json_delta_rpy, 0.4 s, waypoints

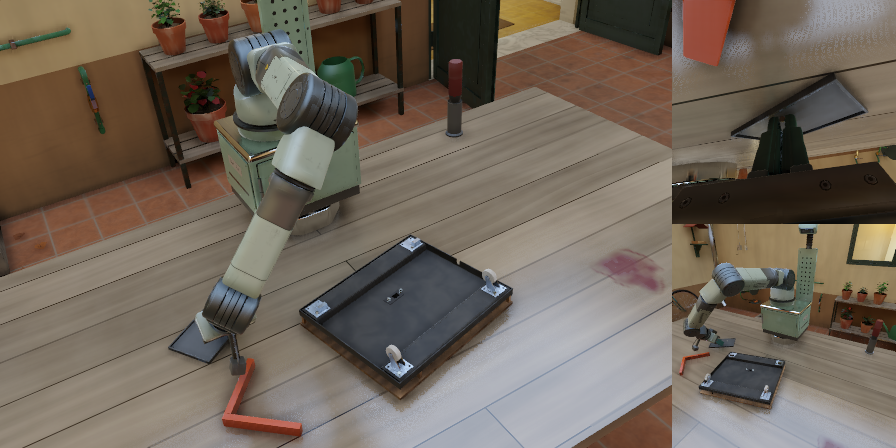R 289 -303 22, -65 1 -76, -1 -100 0, 6. Camera 1191 -469 869, -73 35 -58, 48 87 -9

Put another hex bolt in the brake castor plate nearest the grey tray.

{"arm": {"position": {"x": 8.5, "y": 17.7, "z": 24.4}, "rotation": {"roll": -3.4, "pitch": -8.6, "yaw": 3.2}, "grip": 0.00}}
